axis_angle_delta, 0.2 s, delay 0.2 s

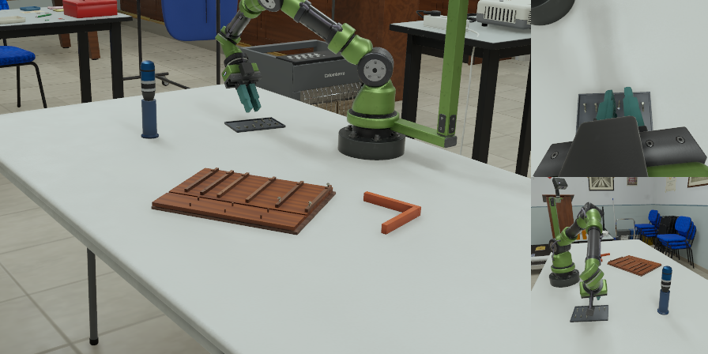R 145 -326 65, 5 65 -76, 100 -7 1, 16. Camera 1341 1396 598, -55 -76 -33, -81 58 2

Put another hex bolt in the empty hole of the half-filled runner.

position: -3.1 -0.4 -2.2; rotation: 0.34 -0.05 -0.94 11.8
